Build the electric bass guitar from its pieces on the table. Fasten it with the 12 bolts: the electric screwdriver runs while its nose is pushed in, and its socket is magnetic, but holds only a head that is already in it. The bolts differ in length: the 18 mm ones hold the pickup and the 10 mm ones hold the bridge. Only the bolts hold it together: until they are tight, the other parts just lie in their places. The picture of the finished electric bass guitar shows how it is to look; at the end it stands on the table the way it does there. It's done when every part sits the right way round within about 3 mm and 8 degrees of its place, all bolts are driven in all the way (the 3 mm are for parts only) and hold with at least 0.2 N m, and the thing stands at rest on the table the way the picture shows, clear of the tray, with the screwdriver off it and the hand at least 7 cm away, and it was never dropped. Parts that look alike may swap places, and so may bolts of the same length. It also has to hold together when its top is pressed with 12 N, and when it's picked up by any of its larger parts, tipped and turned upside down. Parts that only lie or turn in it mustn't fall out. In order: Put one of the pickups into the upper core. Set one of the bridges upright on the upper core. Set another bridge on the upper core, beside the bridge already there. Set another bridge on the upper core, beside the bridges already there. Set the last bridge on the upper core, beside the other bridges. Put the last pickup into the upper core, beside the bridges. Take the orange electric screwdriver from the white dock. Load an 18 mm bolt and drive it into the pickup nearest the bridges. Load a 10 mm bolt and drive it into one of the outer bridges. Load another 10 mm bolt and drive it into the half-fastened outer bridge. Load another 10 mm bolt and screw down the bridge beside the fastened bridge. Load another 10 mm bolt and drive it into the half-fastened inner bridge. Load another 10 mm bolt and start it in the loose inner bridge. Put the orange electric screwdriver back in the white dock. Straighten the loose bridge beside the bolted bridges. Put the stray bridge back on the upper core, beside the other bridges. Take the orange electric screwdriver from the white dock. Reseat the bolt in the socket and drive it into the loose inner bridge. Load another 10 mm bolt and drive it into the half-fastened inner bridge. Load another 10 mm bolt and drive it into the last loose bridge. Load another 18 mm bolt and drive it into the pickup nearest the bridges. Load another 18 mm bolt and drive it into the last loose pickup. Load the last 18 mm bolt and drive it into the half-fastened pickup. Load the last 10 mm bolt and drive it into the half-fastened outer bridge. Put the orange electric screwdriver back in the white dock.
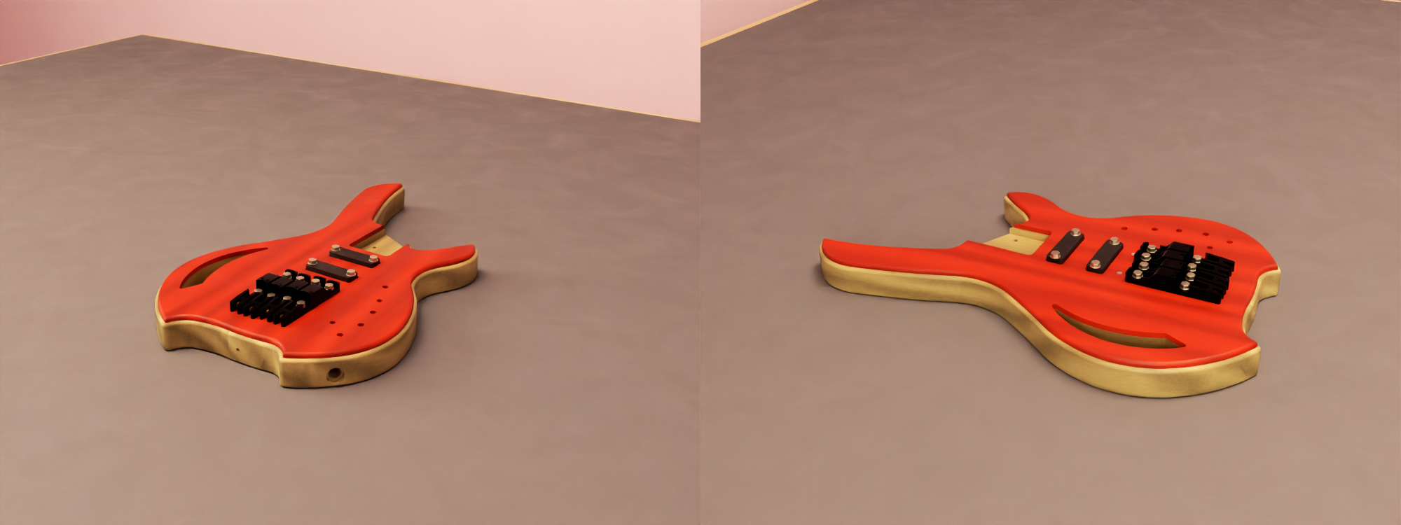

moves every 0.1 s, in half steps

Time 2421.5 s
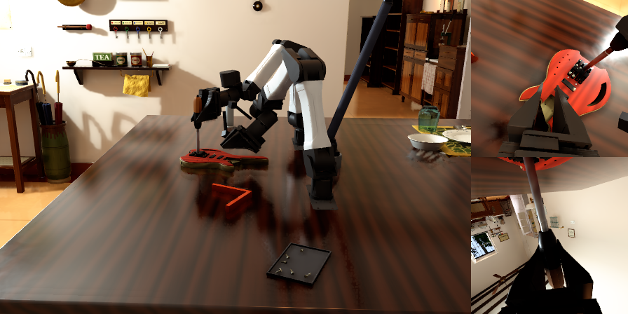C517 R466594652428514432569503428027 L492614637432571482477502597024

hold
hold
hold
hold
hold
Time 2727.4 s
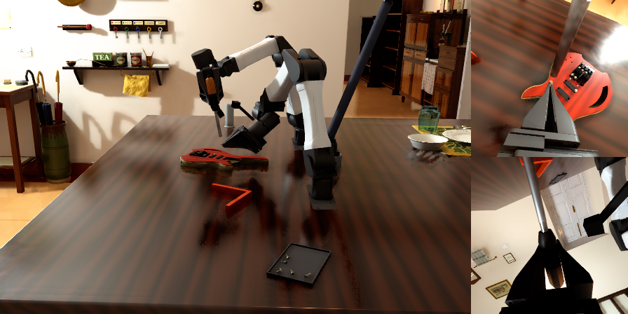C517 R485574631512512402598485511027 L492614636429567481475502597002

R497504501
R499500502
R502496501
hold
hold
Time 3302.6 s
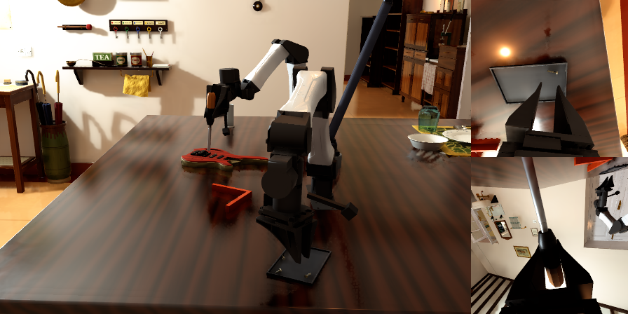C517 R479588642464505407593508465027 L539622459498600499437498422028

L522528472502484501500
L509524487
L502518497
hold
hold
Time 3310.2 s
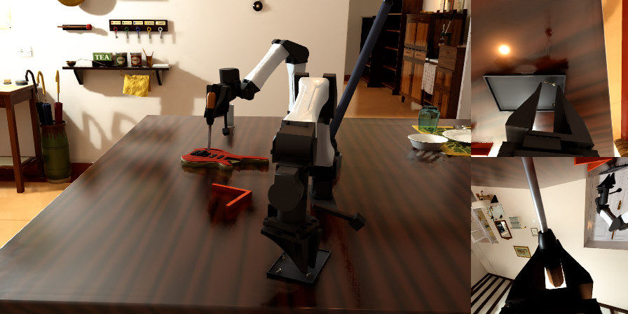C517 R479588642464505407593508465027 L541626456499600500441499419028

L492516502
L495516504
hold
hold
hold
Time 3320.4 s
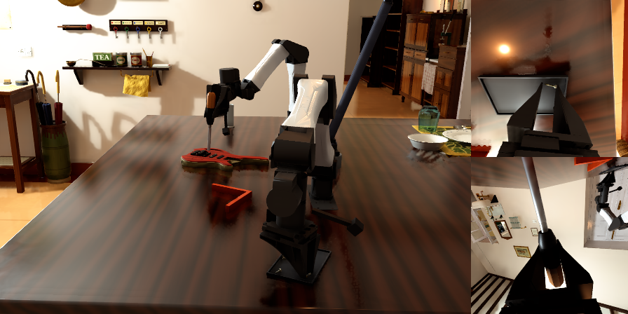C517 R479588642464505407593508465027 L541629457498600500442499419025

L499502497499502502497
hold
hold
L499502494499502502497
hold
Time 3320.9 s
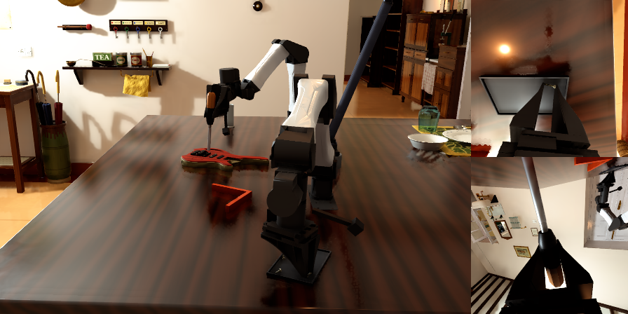C517 R479588642464505407593508465027 L542629457499600500442499419020

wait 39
L498496496
L497488498
L498478503499494502500
L498470510499484502500
L499462519499462502500
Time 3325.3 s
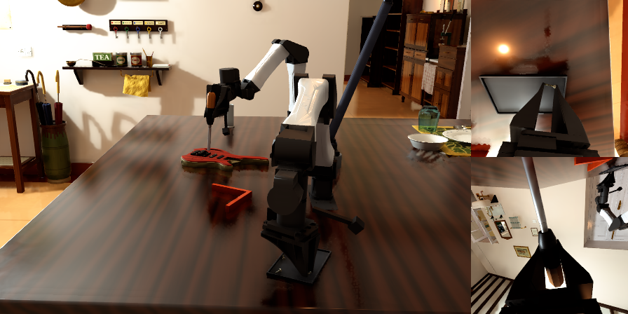C517 R479588642464505407593508465027 L541627457498600499442498418020

L501458523499436502500
L502460526498412503500
L503462531498392506500
L504474537498380506500
L507488539501372506500
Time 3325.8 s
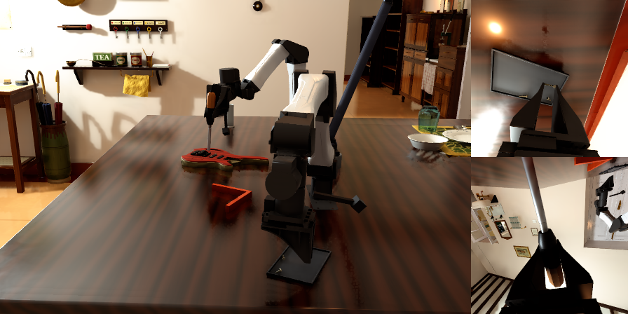C517 R479588642464505407593508465027 L541621459497600495481495402020

L504498539504370505500
L501506537507370505500
L497516537508372503500
L495524535509376501500
L494528530509388501500
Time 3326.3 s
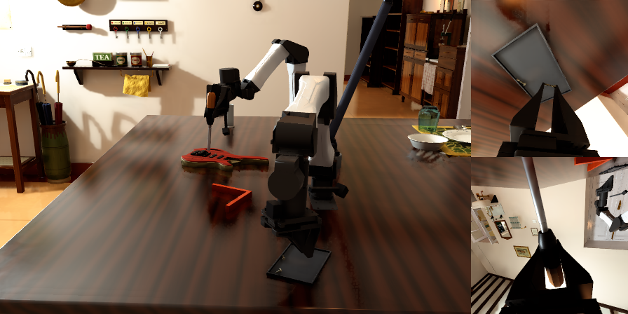C517 R479588642464505407593508465027 L541622464497600495549497413020

L496532524507404500500
L499530516506430499500
L500528510504456498500
L502524504
L501522498
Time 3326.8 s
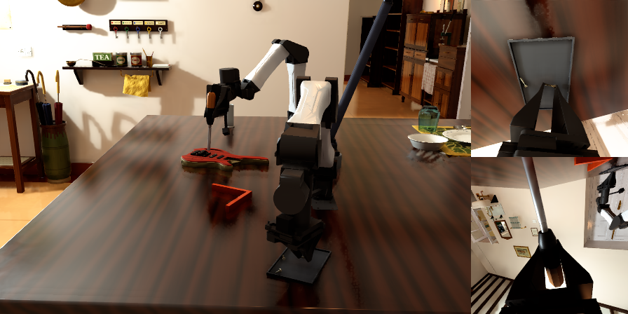C517 R479588642464505407593508465027 L541626468499600499579501439020

L501518496
L501518496
hold
L502510497498498499508
hold
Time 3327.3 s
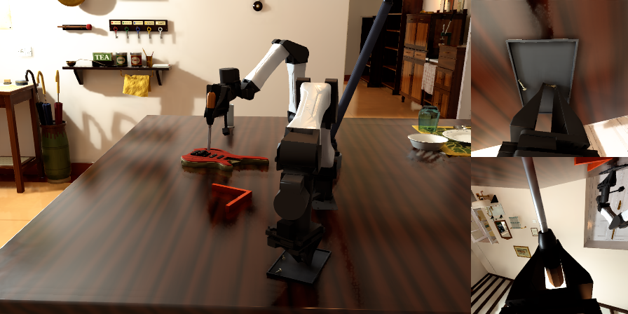C517 R479588642464505407593508465027 L541629468499600499580501441022

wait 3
L501498498
L503490499
L503482499498510499500
L504472498497528498497
L506462492494556498500
L508458488491582496500
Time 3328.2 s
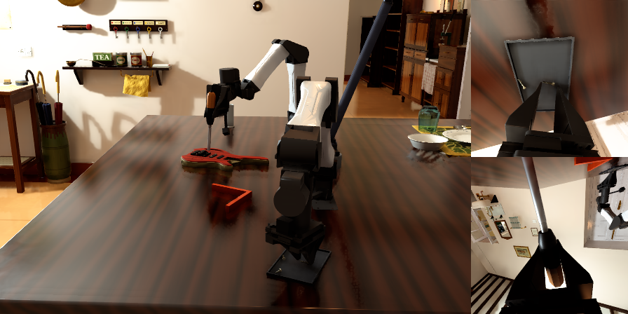C517 R479588642464505407593508465027 L541626468499600498576500435028

L507456486489606495508
L506458485488622492500
L504464483490632490500
L501472481490636490497
L498484482494636488500
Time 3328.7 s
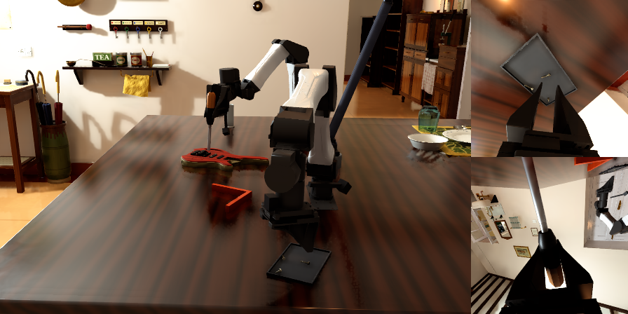C517 R479588642464505407593508465027 L541619468499600494523494403024

L497494483496634488497
L493506485500628490500
L492514490502618490497
L493524495503592492500
L497530501505564493497
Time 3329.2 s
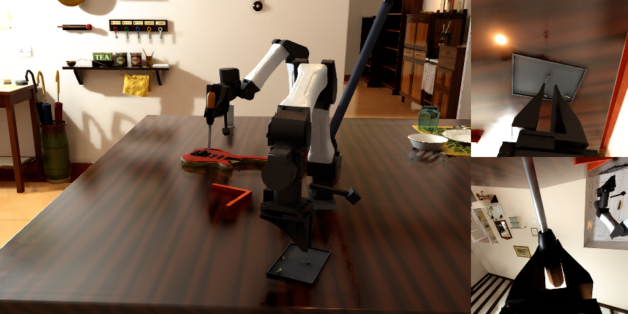C517 R479588642464505407593508465027 L541621468501600497456497410018

L498530499
L499526494499522497500
L498518492
hold
hold
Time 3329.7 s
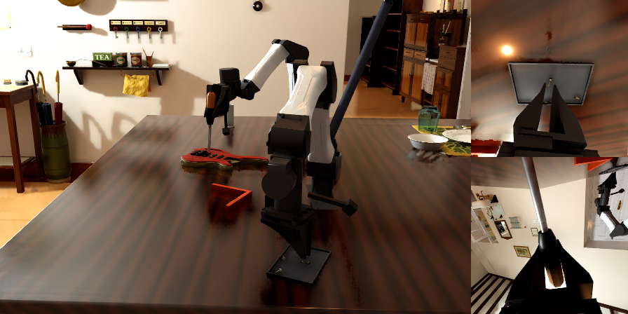C517 R479588642464505407593508465027 L541626469502600499442500418015

hold
hold
hold
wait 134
L499502497
L499508497
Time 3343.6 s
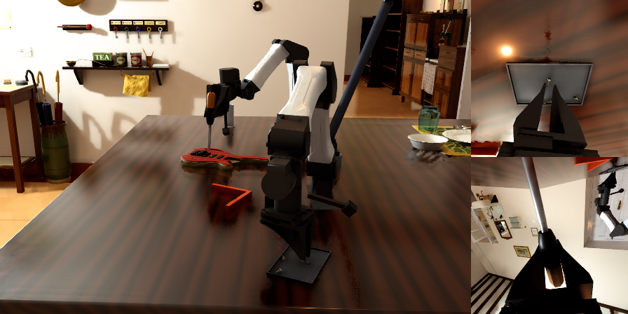C517 R479588642464505407593508465027 L541626469502600498442500419015

L497512498
L498516499
L497516498
L499518497
L498516496
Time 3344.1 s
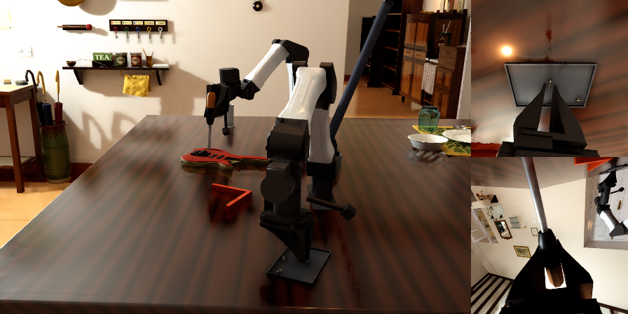C517 R479588642464505407593508465027 L541628469502600499441500419015

L501516496
L501516496
hold
L501510496
hold
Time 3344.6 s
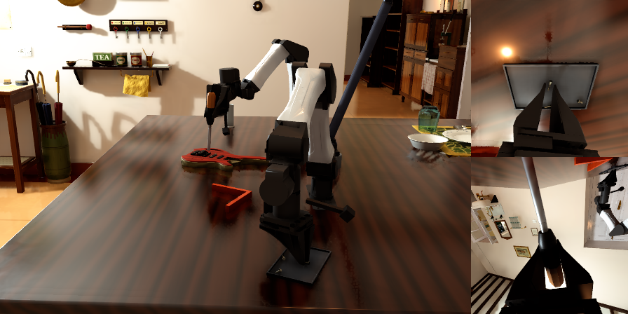C517 R479588642464505407593508465027 L541629469503600498441500419015

hold
hold
L498510496
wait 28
L498510496
hold
L498510496499502502496
hold
hold
hold
L496510495499502502497
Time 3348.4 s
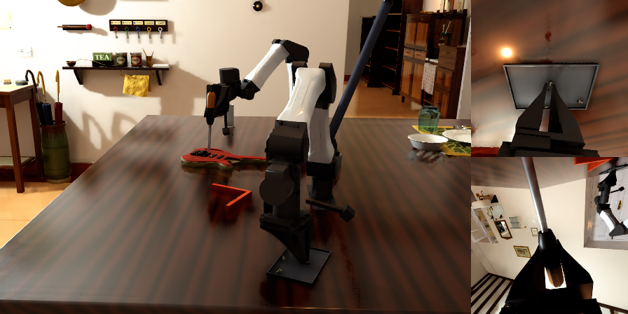C517 R479588642464505407593508465027 L542629469503600498441500419011

hold
L496510495499502502497
hold
hold
hold
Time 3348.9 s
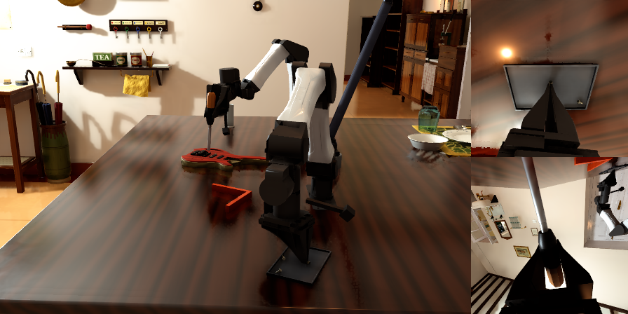C517 R479588642464505407593508465027 L542629469503600497441500419002

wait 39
L496504499
L498498503
L497486505
L494472505
L489458516498510499500
L482446529496520492500
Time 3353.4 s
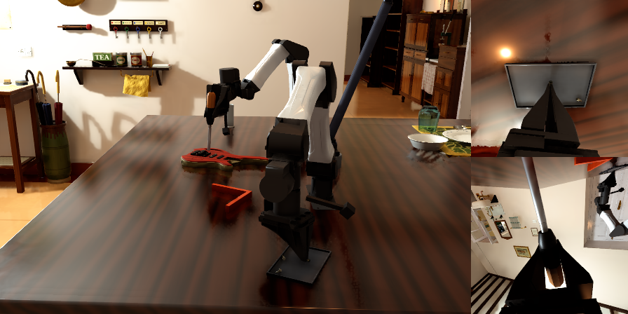C517 R479588642464505407593508465027 L541627469502600496441498419002

L470450557492534487500
L459460584487546484500
L453474606484554481500
L449480616481558482500
L450484618478558482500
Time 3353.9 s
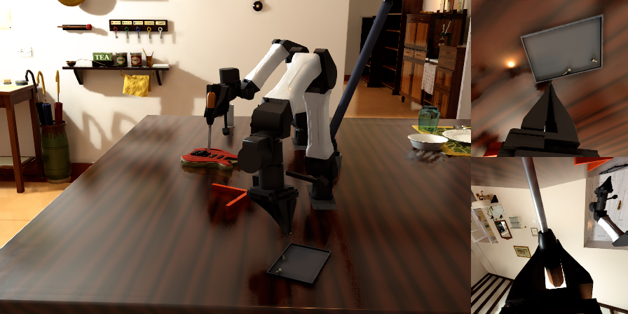C517 R479588642464505407593508465027 L533620487508599489422500438002

L451484620477558484500
L456486620476556486500
L457486621475552487500
L461486624474550489500
L466482623474548492500
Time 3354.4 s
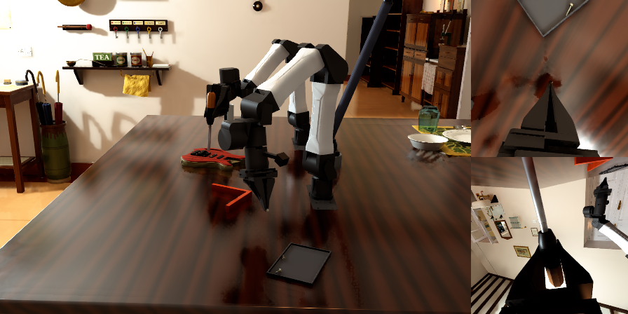C517 R479588642464505407593508465027 L523619510509597476405502470002

L472482622473546493500
L475484621473544496500
L478486623473544496500
L479486624474544499500
L478486626474544502500
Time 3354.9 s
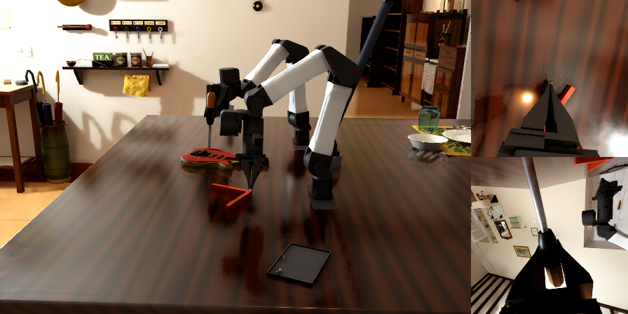C517 R479588642464505407593508465027 L514617539498592461401502510002

L477486628473546503500
R499484497 L477486628474546506500
R501486498 L477486632473548511500
R502482497 L477484635475550515500
R505476496 L478484638476552517500
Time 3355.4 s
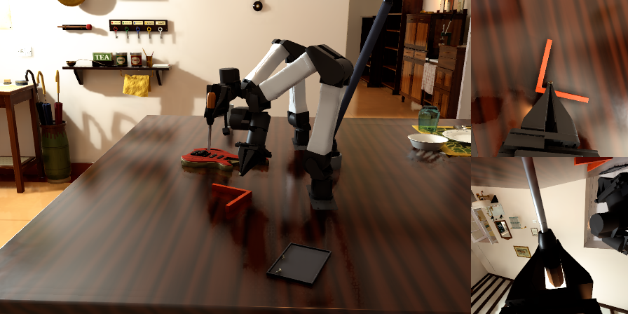C517 R480588642465505407593508465027 L509616567479586453412504546002

R520466489496490499500 L478482641479554520500
R539458479496478488500 L476482644481554521500
R556448468496464478500 L478480648484556523500
R572438460496454471500 L479480653484560523500
R581436457497448466500 L483478658486564524500
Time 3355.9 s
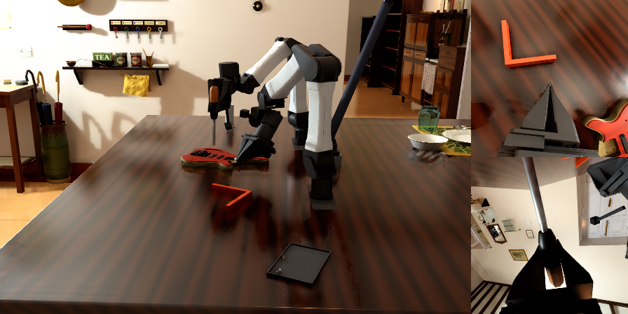C517 R484581638475505403597502475027 L506614596454578457435504576002

R584434456498446464500 L486476661486566527500
R578440461497450469500 L489476663488568528500
R566448468498456474500 L497478663491568528500
R548472480497468483500 L500482651493562527500
R531492487498480492500 L498486633496554524500
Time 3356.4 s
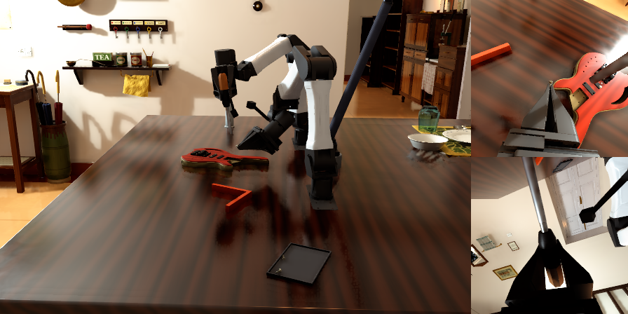C517 R494570631500505400599489500027 L506612622433569474466503594002

R515506496 L491494594497538518500
R503512499497494501500 L484504552496522512500
R499514502 L478508524
R499512502 L480510508497506505500
R499502502 L485506504
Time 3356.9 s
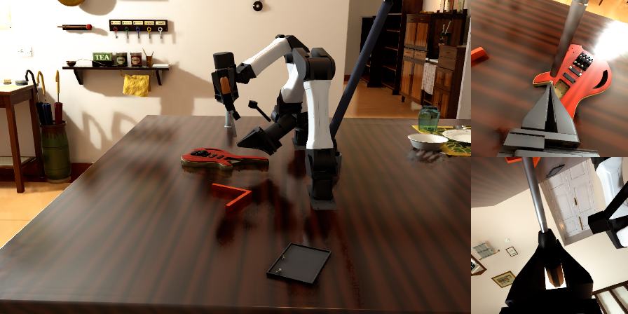C517 R497574631506505400599483505027 L505613634424564486484503599002

R499496502 L489502505
hold
R500490500 L495500504
hold
hold
hold
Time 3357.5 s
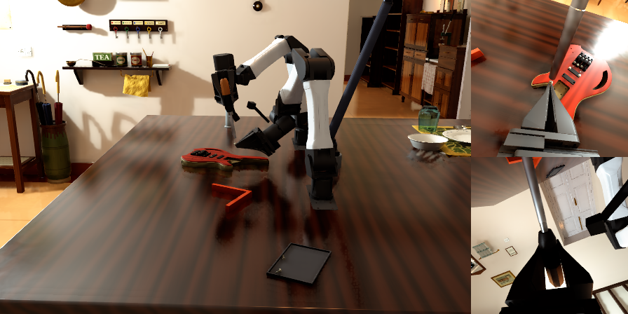C517 R496575631506505400599484505027 L504614635424563487486503599002

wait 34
R498492499
R498494499
R500496500
R501498498
R501500498
R501500498
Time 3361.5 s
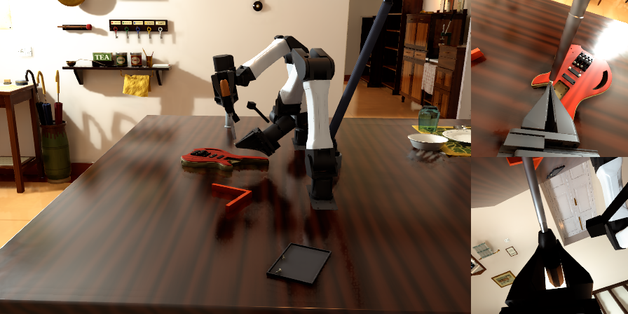C517 R496576631506505400599484505027 L504614635424563487486503599002

R501502498
R502502501
R502502501
R502500501 L497496501
R501498498
